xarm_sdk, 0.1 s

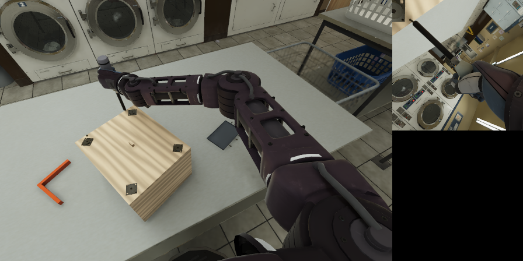R 730 -23 335, 96 -26 -8, 25 96 -14, 0, tips 30 53 86, 16 30 60, 4 28 60, -7 25 56, -18 24 55. Base. Head -26 51. Camera 120 -35 699, 56 -27 -78, -44 -90 0
arm.set_servo_cartesian([730.4, -22.6, 334.8, -119.1, 81.0, -133.9])
arm.set_gripper_position(0)
arm.move_thumb(29.7, 53.0, 86.3)
arm.move_index(16.3, 29.5, 60.2)
arm.move_middle(4.2, 28.4, 59.8)
arm.move_ring(-7.2, 24.6, 55.9)
arm.move_little(-17.8, 23.9, 55.0)
base.move(0.0, 0.0, 0.0)
head.move(-25.8, 51.4)

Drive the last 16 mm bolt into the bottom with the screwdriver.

arm.set_servo_cartesian([730.8, -27.2, 332.1, -120.5, 81.5, -135.6])
arm.move_thumb(28.4, 55.6, 85.2)
arm.move_index(17.7, 38.8, 44.3)
arm.move_middle(4.0, 36.4, 46.8)
arm.move_ring(-8.3, 35.7, 46.3)
arm.move_little(-17.8, 32.8, 38.9)
base.move(0.0, -0.1, 0.0)
head.move(-25.7, 51.4)
